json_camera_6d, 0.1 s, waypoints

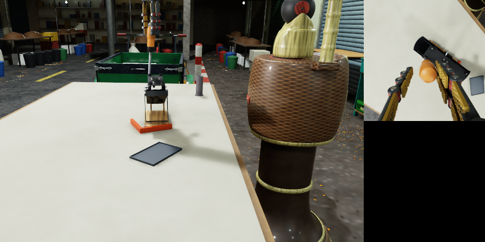R -135 -389 1275, 0 95 31, 70 23 -67, 51. Base. Camera 400, 1 -95 -31
{"arm": {"position": [-0.135, -0.389, 1.275], "rotation": [0.711, -0.218, 0.668, 0.703, 0.226, -0.674], "gripper": 0.051}, "base": [0.000, 0.000, 0.000]}

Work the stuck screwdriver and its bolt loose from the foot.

{"arm": {"position": [-0.138, -0.390, 1.277], "rotation": [0.519, -0.263, 0.814, 0.855, 0.173, -0.489], "gripper": 0.050}, "base": [0.000, 0.000, 0.000]}
